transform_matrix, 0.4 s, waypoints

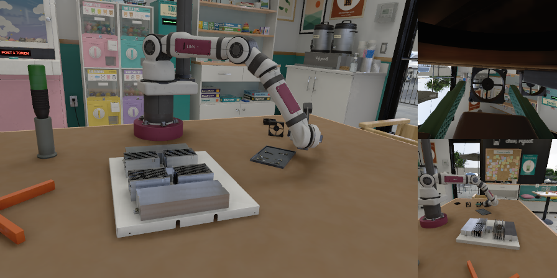R 262 424 34, -68 68 -26, -71 -70 3, 69. Camera 949 -277 298, -85 43 -30, 43 90 5
matrix: 0.164 -0.710 -0.685 0.262 -0.206 -0.703 0.681 0.424 -0.965 0.030 -0.261 0.034; gripper: 0.069

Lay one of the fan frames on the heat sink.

matrix: 0.167 -0.707 -0.688 0.259 -0.208 -0.707 0.676 0.427 -0.964 0.030 -0.265 0.032
